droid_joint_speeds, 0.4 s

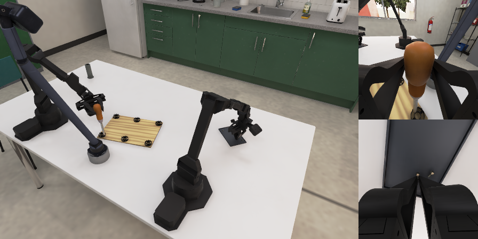R joints -11 22 101 0 57 99, 473 -546 775, 0 1 -100, 94 -34 0, 2. L joints 58 -4 142 116 59 36, 117 77 938, -33 -93 -14, -94 33 0, 36. Camera -491 -757 1633, 68 40 -62, 52 -86 0

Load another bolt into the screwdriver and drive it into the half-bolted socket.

[0.04, -0.11, -0.08, 0.00, 0.16, 0.03, 0.99, 0.00, 0.02, 0.01, 0.01, 0.01, -0.03, 0.51]
